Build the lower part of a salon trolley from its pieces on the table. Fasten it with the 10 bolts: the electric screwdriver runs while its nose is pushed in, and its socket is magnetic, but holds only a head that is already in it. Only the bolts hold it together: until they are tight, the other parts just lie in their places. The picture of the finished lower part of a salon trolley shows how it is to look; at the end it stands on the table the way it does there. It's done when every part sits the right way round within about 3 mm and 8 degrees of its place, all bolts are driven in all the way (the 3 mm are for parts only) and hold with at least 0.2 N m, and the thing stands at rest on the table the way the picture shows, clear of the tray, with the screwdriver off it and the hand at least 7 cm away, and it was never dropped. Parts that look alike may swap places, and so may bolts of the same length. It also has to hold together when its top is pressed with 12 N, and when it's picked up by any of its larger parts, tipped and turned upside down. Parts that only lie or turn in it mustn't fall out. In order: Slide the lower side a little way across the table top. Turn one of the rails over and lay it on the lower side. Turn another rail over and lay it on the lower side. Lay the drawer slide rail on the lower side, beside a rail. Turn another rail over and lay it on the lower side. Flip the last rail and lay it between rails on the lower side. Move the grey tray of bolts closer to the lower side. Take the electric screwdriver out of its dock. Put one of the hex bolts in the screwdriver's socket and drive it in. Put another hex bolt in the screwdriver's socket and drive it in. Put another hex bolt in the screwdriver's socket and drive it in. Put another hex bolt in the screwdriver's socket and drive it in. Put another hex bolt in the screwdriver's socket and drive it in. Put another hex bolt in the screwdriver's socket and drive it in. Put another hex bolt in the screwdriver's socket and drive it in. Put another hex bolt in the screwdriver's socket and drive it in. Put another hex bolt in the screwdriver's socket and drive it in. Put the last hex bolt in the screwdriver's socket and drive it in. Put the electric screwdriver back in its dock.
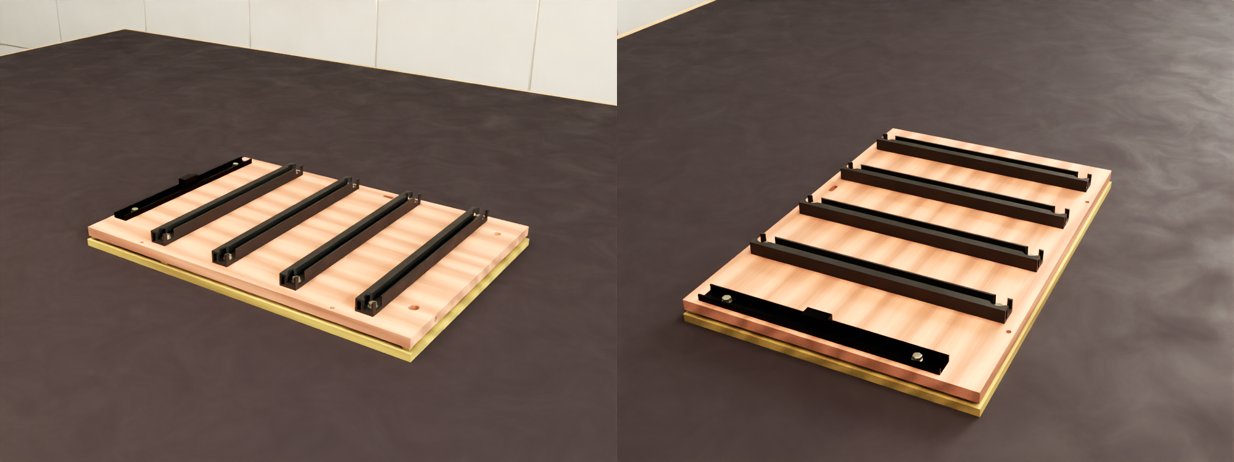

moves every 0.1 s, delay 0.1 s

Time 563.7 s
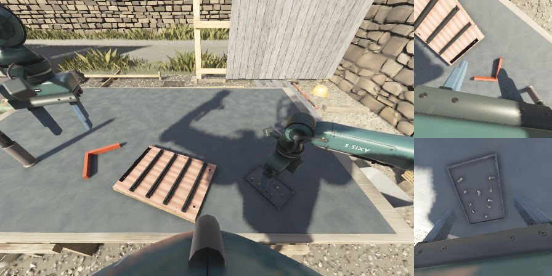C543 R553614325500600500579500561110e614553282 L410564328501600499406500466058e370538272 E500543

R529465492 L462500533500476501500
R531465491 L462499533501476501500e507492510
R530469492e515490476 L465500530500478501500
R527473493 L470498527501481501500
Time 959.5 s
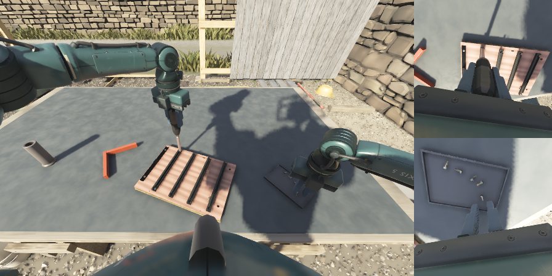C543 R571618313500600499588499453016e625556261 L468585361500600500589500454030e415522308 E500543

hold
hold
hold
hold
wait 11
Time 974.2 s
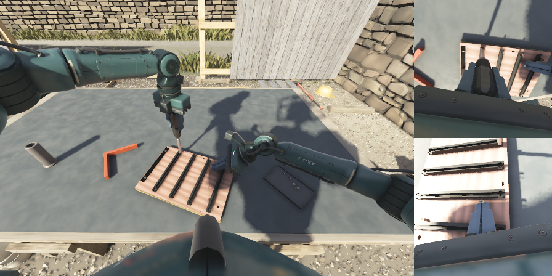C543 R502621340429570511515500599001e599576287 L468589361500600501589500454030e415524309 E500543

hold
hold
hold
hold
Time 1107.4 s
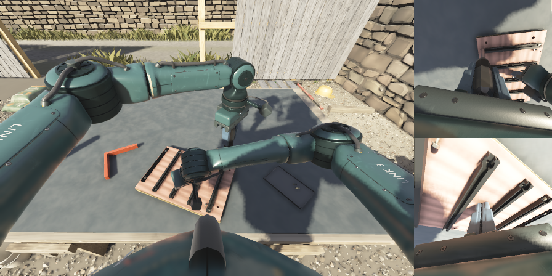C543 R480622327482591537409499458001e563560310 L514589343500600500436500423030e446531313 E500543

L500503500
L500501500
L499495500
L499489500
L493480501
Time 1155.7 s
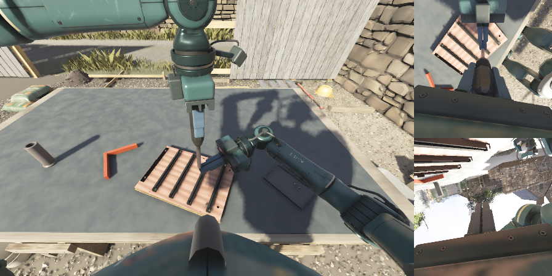C543 R491594318411521459542500409001e587591283 L491556318501600500519500402030e417505302 E500543

L500494500
L500494500
L500494500
Le501495498
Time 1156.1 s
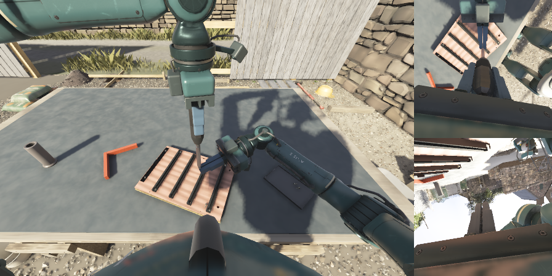C543 R491594318411521459542500409001e587591283 L491554318501600500519500402030e417505302 E500543

hold
R500501500
L500499500
hold
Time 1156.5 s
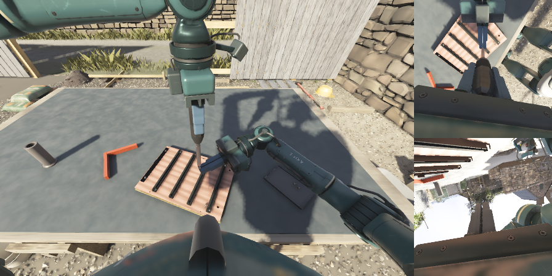C543 R491595318411521459542500409001e586591283 L491554318501600500519500402030e417504301 E500543

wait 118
L500501500
L500504500
L500506500
R500499500 L500505500
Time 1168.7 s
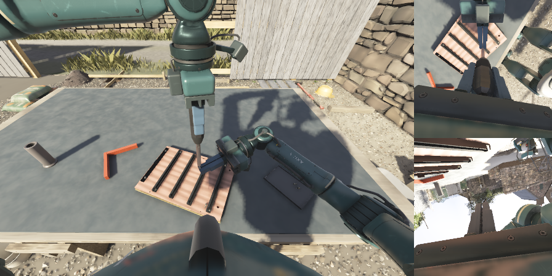C543 R491595318411521459542500409001e586591283 L491555318501600500519500402030e417504302 E500543

L500503500
L500503500
L500503500500495500500
L500502500500489500500
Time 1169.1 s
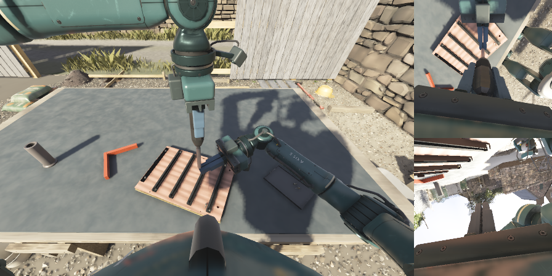C543 R491595318411521459542500409001e586591283 L491557318501600500520500402030e417505302 E500543

L500501500500485500500
L500501500500484500500
L500501500500493500500
L500500500500507500500
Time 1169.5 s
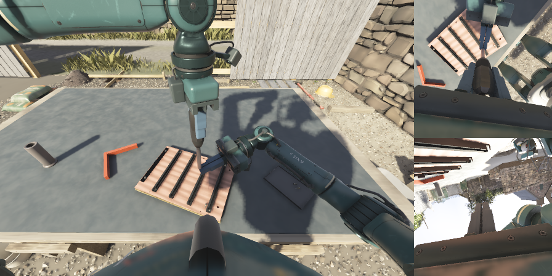C543 R491595318411522459542500409001e587591283 L491557319501600500538499407030e417504302 E500543

L500500500500517500500e500502501
L500501499500520500500
L500501499501519500500
L500501499501519500500
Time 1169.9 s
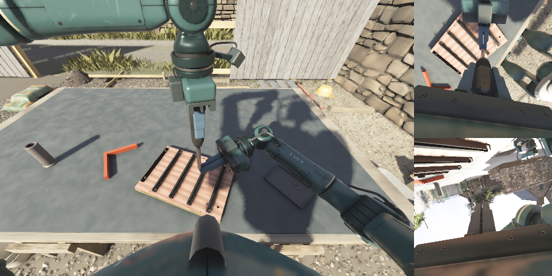C543 R491595318411522459542500409001e587591283 L491557318501600500518500402030e417506302 E500543

L500501500500519500500
L500500500500520500500
L500500500500519500500e501502501
L500500500500519500500
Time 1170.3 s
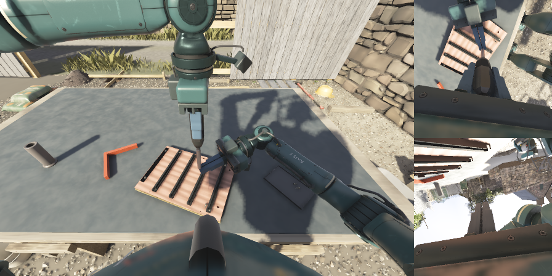C543 R491595318411521459542500409001e587591283 L491558318501600500493500400030e417508303 E500543

L500500500500519500500
L500500500500519500500
L500500499500519500500
L500500499500519500500
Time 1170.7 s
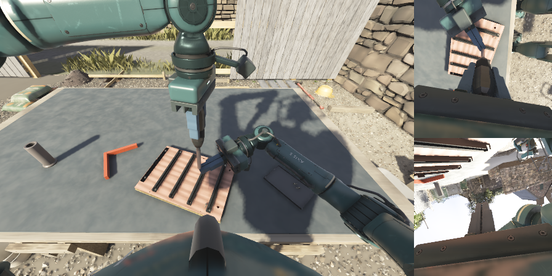C543 R491594318411521459542500409001e587591283 L491558318501600499466500406030e417509304 E500543

L500500499500519500500
L500499500500520500500e500502501
L500499500500519500500
L500500499500519500500
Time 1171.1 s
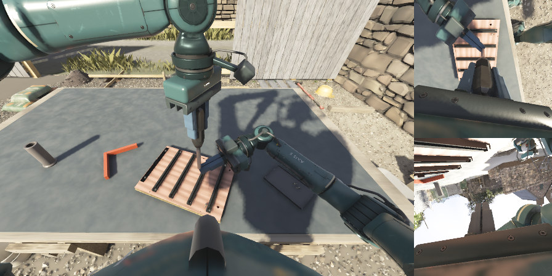C543 R491594318411521459542500409001e587591283 L491558318500600499442500419030e417511305 E500543

L500500499500509500500
L500501500500495500500
L500500500500490500500
hold
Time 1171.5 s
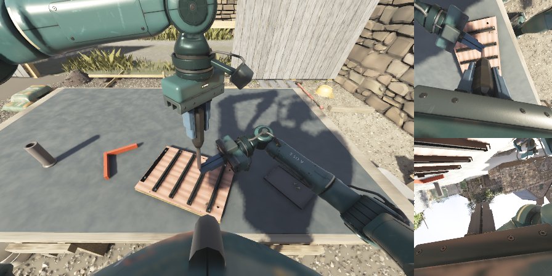C543 R491595318411521459542500409001e586591283 L491558318500600499434500425030e417512305 E500543

hold
hold
hold
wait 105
R500500500500500500514
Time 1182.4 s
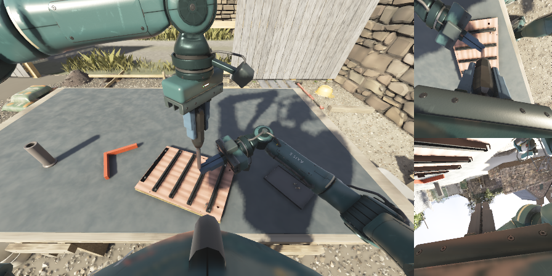C543 R491595318411521459542500409001e586591283 L491558318500600499436500423030e417512305 E500543

R500500500500500500508
L500500500
hold
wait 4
R502499500
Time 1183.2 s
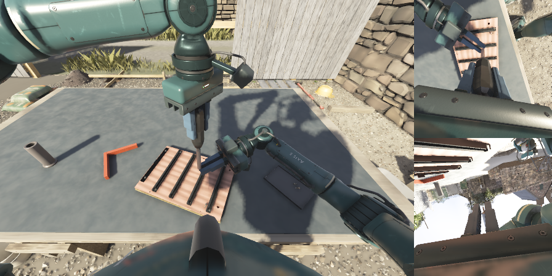C543 R491595318411521459542500409009e586591283 L491558318500600499436500423030e417512305 E500543

R506499502 L500498500
R510498503502498500507
R511499502505494500500 L500498502
R510501500510489500500 L499499506
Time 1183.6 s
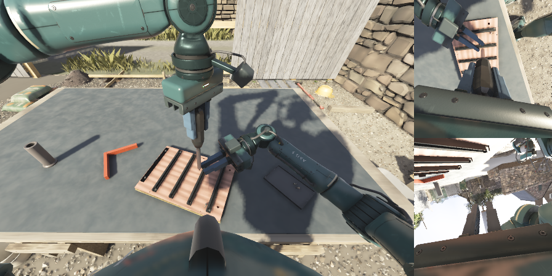C543 R494594319413523456545503411016e587590284 L491558318500600499436500423030e417512305 E500543

R506504495515483500500 L497504514
R502506491518479500500 L495510523e500506502
R500508490520476500500 L493517534
R499508490521476500500 L492521541
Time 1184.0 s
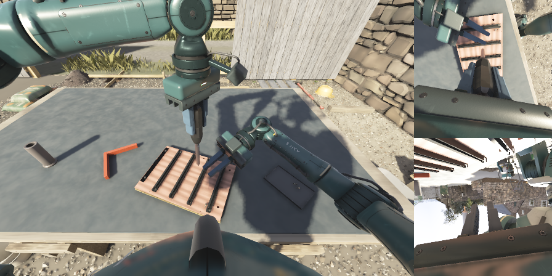C543 R496596316427535441568523430016e582586290 L489561328500600499436500423030e417514306 E500543

R500508490522476500500 L491524544
R501508490522476500500 L491524543e506514506
R501508491521475500500 L491525542
R500508491521475500500 L492525538
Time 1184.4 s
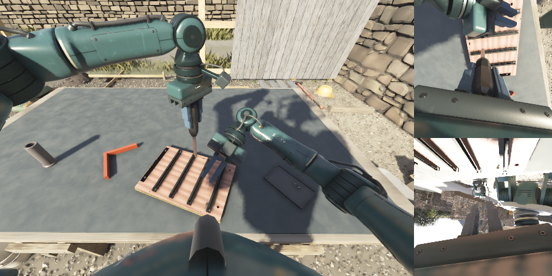C543 R496600312450555433586540468016e576582297 L485572345500600499436499423030e420521309 E500543

R499509492522476500500e492483514 L494525529
R499509493522476500500e495479514 L496523519
R500508494521476500500e496476514 L499519509
R500508494521476500500 L500514503
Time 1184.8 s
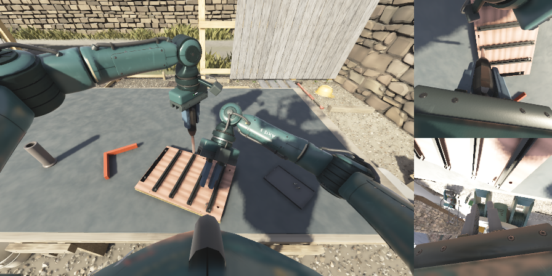C543 R495604309472575440589543512016e573574302 L483582354500600499436499423030e422527311 E500543

R500508494522476500500 L501507500
R499508495522476500500 L500503500
R499507496521476500500
R498507496521476500500
